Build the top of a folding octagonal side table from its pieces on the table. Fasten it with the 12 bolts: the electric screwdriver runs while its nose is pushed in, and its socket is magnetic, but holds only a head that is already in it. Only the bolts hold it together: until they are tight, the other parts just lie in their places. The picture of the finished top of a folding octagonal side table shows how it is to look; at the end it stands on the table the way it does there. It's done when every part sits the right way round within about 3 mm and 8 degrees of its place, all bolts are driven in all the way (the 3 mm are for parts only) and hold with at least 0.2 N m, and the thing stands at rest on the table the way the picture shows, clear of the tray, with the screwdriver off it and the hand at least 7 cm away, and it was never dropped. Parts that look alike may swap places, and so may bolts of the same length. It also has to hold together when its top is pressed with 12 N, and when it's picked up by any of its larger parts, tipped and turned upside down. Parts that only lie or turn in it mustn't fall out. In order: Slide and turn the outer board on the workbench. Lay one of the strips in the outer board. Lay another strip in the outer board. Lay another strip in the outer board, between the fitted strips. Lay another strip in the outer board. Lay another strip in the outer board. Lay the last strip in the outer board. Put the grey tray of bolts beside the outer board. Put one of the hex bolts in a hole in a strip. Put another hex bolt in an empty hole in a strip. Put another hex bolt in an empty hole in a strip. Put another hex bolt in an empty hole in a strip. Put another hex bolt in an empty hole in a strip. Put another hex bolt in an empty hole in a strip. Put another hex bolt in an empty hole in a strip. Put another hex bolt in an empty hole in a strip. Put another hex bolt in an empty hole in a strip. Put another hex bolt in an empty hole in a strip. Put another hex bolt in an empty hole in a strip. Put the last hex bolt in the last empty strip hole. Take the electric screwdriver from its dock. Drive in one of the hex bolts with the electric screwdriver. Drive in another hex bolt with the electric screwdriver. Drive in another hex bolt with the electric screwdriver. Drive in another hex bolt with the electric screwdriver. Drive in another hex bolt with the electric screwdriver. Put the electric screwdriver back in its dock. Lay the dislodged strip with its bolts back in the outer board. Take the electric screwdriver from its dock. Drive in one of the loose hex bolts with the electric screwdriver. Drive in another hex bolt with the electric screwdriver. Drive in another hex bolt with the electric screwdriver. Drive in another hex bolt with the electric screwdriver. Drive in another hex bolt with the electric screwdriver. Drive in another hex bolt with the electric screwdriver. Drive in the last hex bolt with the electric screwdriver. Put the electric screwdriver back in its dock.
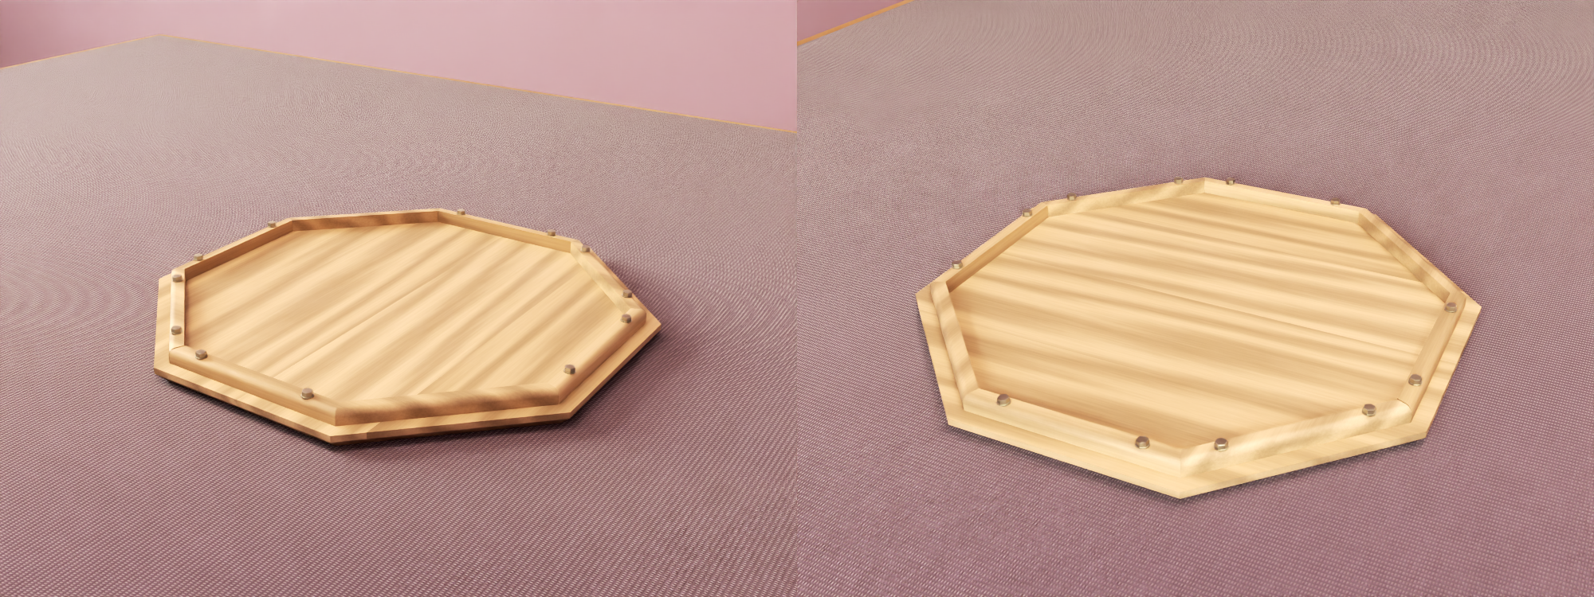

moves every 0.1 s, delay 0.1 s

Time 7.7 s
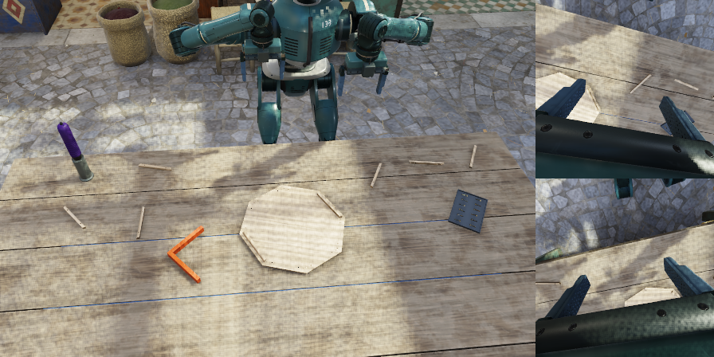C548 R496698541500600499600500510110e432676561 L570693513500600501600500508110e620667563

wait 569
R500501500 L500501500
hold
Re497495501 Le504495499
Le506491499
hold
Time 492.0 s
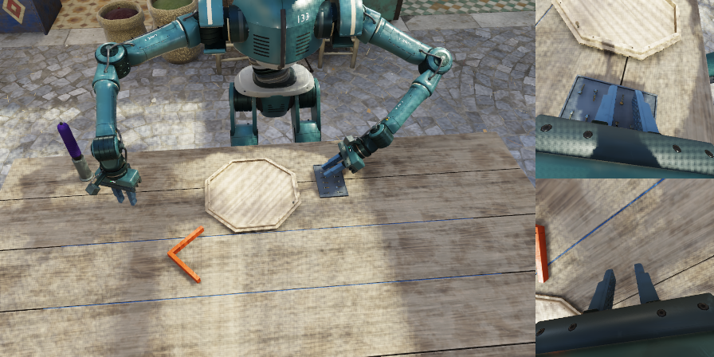C548 R397740444501600500403501524029e388667517 L548758490424564491488500599013e635687545

L500512500
L500510500
L500509500500501500500
L500506500
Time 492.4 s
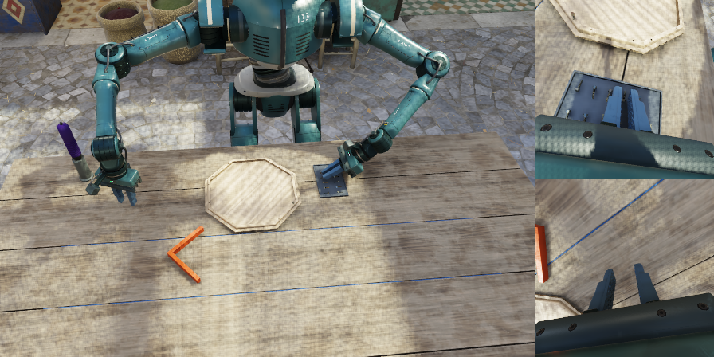C548 R397740444501600500403501524029e388667517 L548762490423564492490500599011e634690544

hold
hold
L500501500500500500489
hold
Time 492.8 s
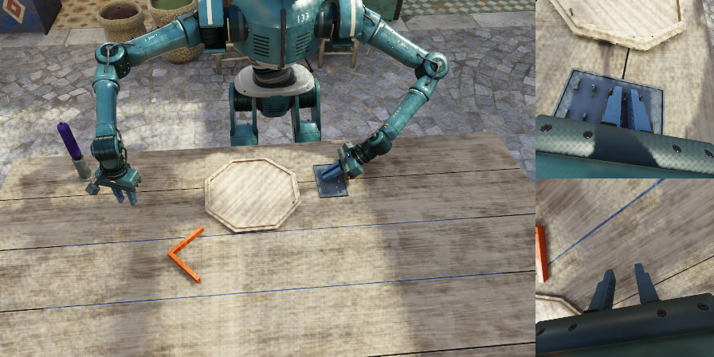C548 R397740444501600500403501524029e388667517 L548763490423564493490500600007e634690544

hold
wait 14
L500498500
L500494501
L496488500502499495500
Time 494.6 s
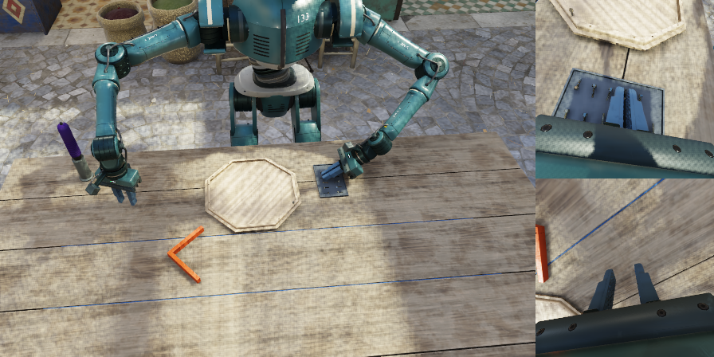C548 R397740444501600500403501524029e388667517 L548762490423564493490500600006e634690544

L490483499505499488500
L484483498508499481500
L482489498509498475500
L481493497510497471500
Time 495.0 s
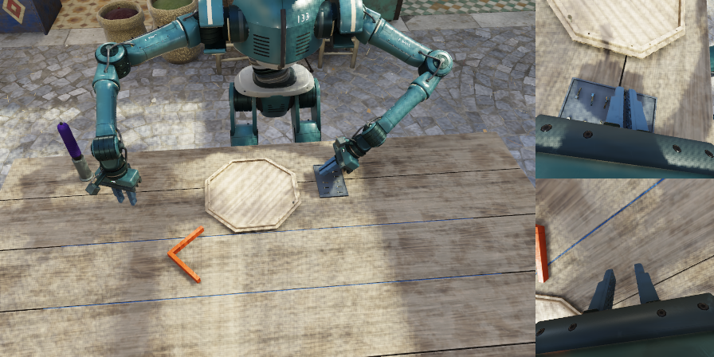C548 R397740444501600500403501524029e388667517 L543756490441581499488493599006e631683532

L479495497510495467500
L477496497510494464500
L476496496509494462500
L476495496508495462500
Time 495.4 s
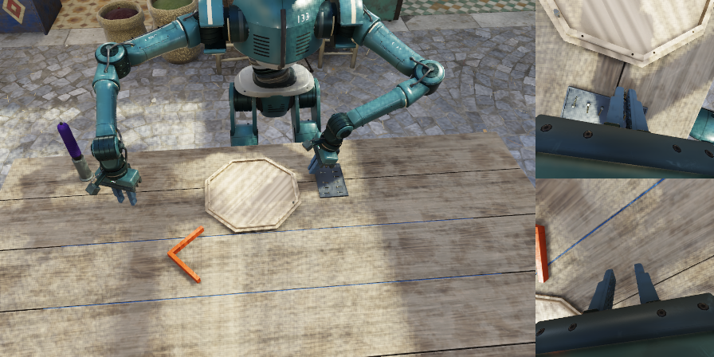C548 R397740444501600500403501524029e388667517 L535754489480598508478488597006e608679507

L476494496507495462500
L477493497506495463500
L479495498504496467500
L482500498503497473500
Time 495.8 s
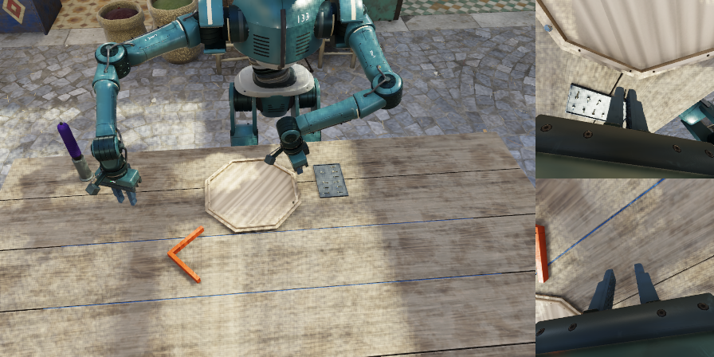C548 R397740444501600500403501524029e388667517 L525751487537591519464495593006e572677494

L489508500502499485500
L496514500501500495500
L500513500
L500508500
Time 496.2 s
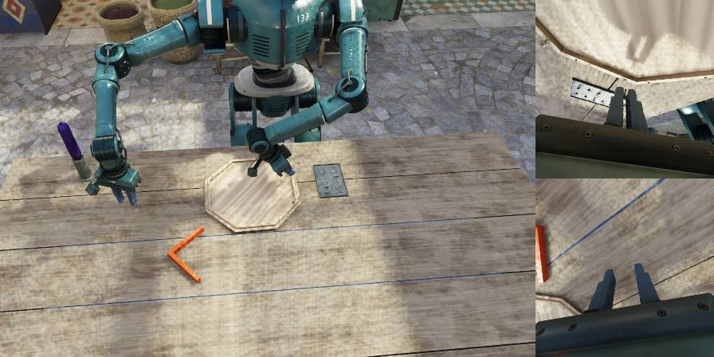C548 R397740444501600500403501524029e388667517 L522754487549584522463498593006e560680495

L499503500499500500500
L500501500
hold
hold
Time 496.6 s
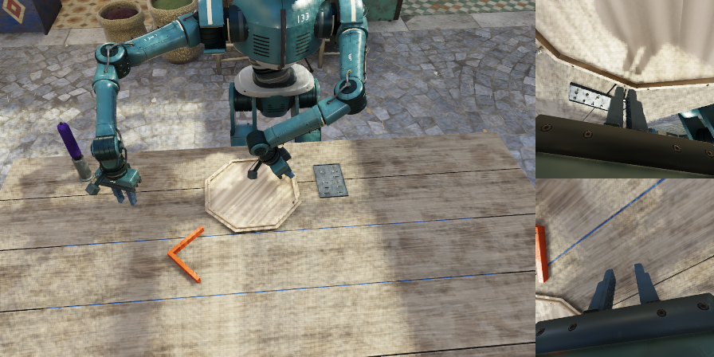C548 R397740444501600500403501524029e388667517 L522756487549585521463499593006e560681495

hold
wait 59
L500500500499500500500
L500500500498500499500
L500501499497500499500
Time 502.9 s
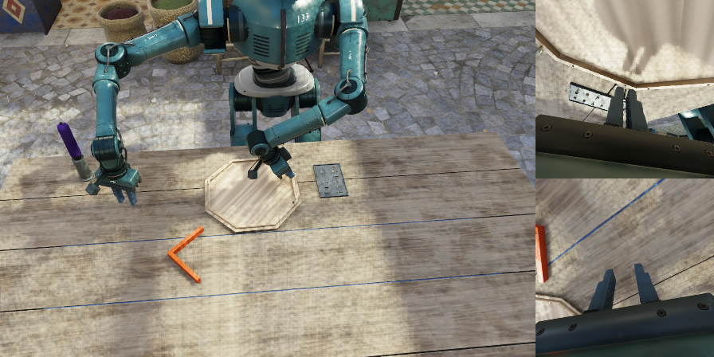C548 R397740444501600500403501524029e388667517 L522756487549585520463500593006e560681495

L500502500496500498500
L500502500496500498500
L500501500497500499500
hold
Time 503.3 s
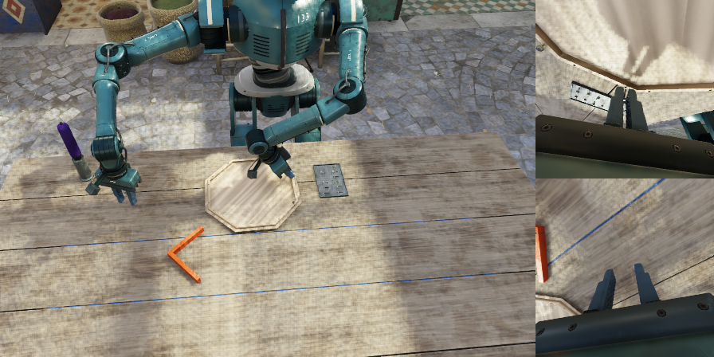C548 R397740444501600500403501524029e388667517 L522756487551584515463506593006e559680495

L500501500
L500502500
L500502500
L500502500
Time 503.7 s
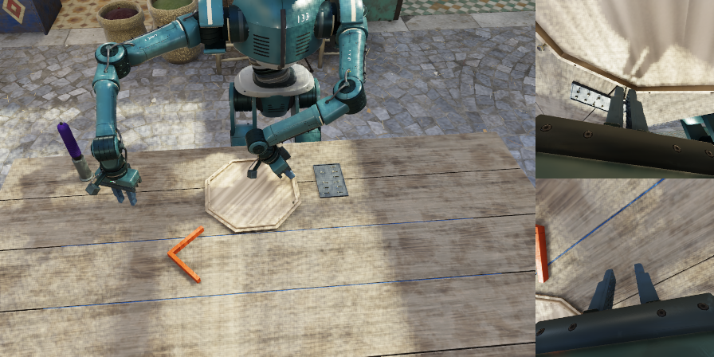C548 R397740444501600500403501524029e388667517 L522757487551585515462506592006e559681495

hold
hold
L499500501
L499500500
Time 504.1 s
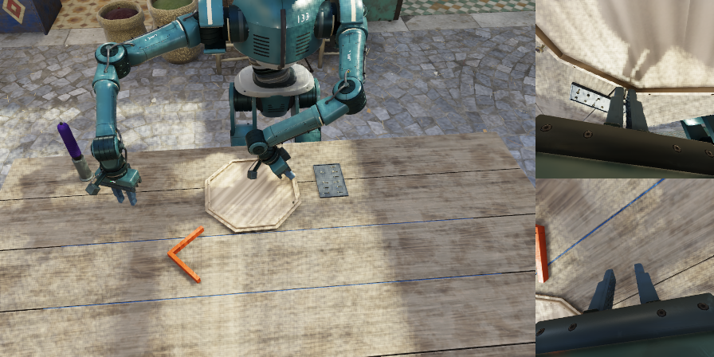C548 R397740444501600500403501524029e388667517 L522757487551585515463506593006e559681495

hold
L500500499
L501500499
hold
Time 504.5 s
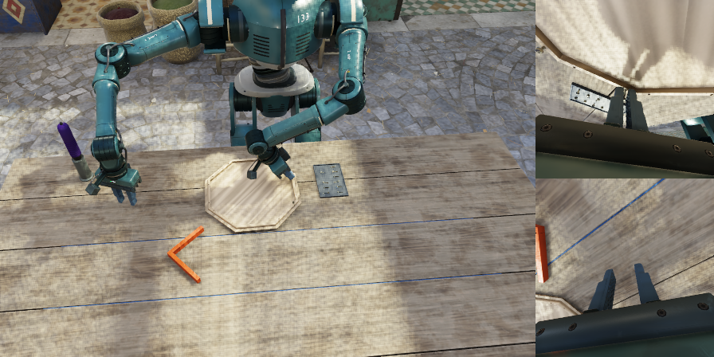C548 R397740444501600500403501524029e388667517 L522757487551585515463506593006e559681495

L501500500
L500501501
hold
L499501500
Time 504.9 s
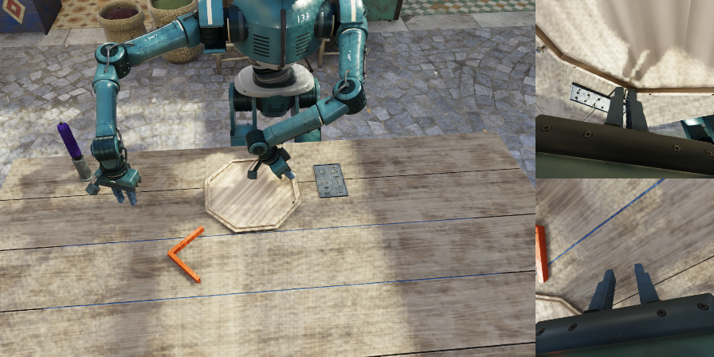C548 R397740444501600500403501524029e388667517 L522757487551585515462506593006e559681495

L500501500
L500502500
L500502500
L500502500
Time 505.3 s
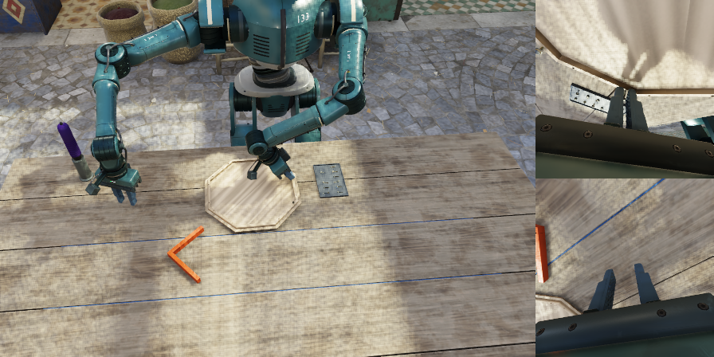C548 R397740444501600500403501524029e388667517 L522758487551585515463506593006e559681495

hold
L500502500
hold
L500501500
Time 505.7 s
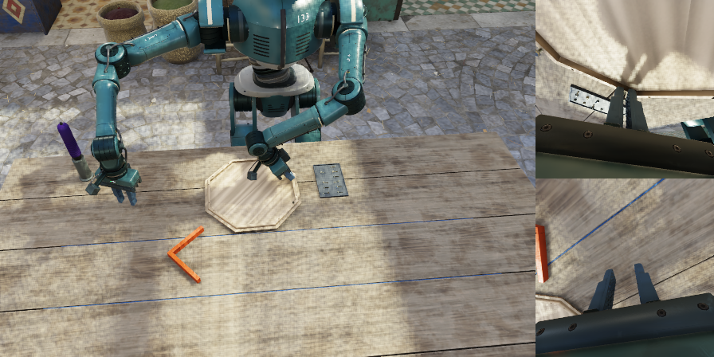C548 R397740444501600500403501524029e388667517 L522759487551585515463506593006e559682496

hold
hold
hold
hold
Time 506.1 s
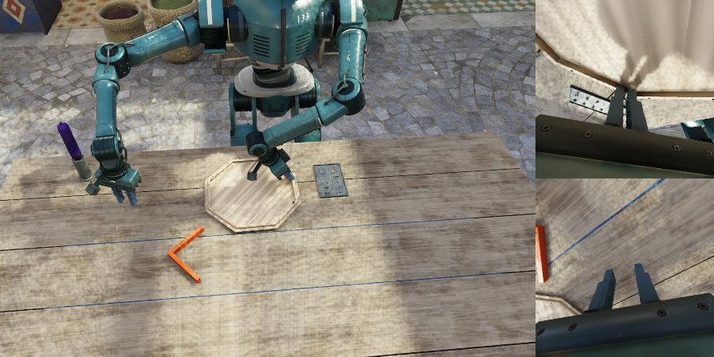C548 R397740444501600500403501524029e388667517 L522759487551585515463506593006e559682496

hold
hold
hold
hold
hold
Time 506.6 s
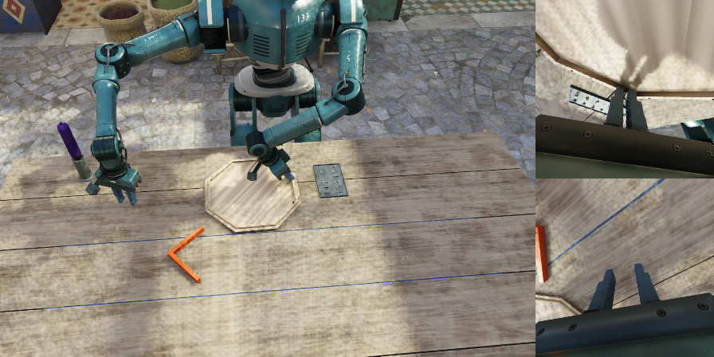C548 R397740444501600500403501524029e388667517 L522759487551585515463506593006e559682496

hold
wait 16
L500500500500500500514
L500500500500500500507
hold
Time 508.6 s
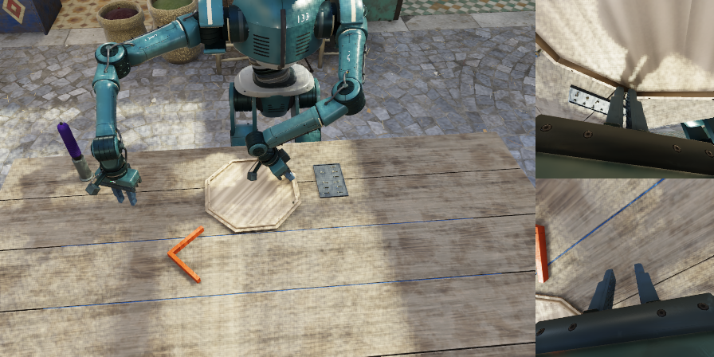C548 R397740444501600500403501524029e388667517 L522759487551585515463506593013e559682496

hold
hold
L500496500
L500492499
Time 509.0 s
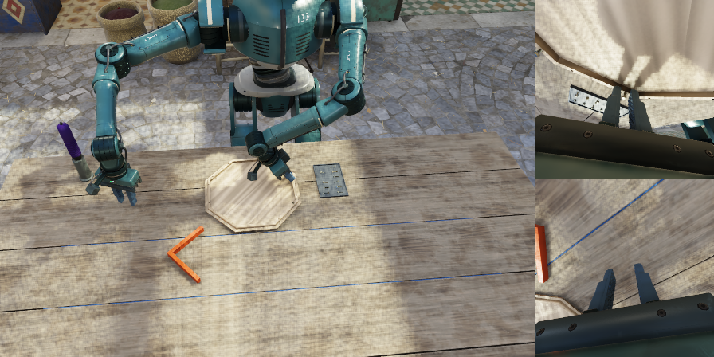C548 R397740444501600500403501524029e388667517 L522758487551585515463506593013e559682495

L501485498499501504500
L504481496498503510500
L512484492497505519500
L519493490496506528511
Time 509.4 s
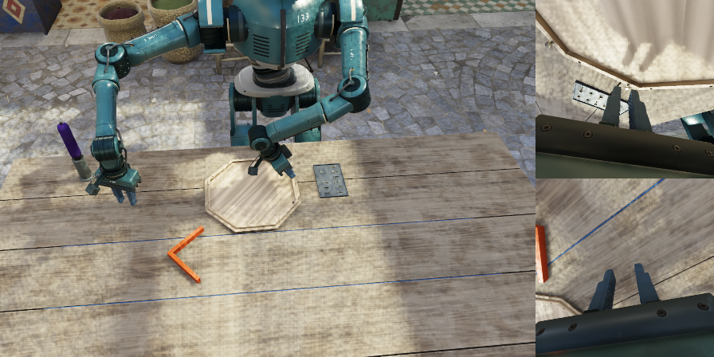C548 R397741444501600500403501524029e388667517 L524752485539591511466503594013e570676494

L523498489495507533500
L524499489494508534500
L524499490493509534500
L524498491492508534500
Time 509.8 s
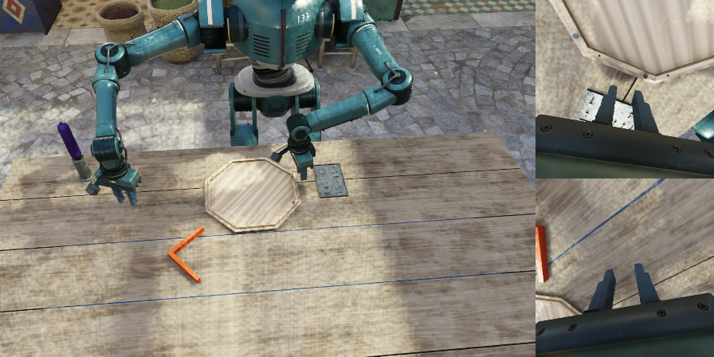C548 R397740444501600500403501524029e388667517 L533752480492600500477498597024e605675504

L524496490490508533500
L523495490489508533500
L523495490489507531500
L523495490489506529500
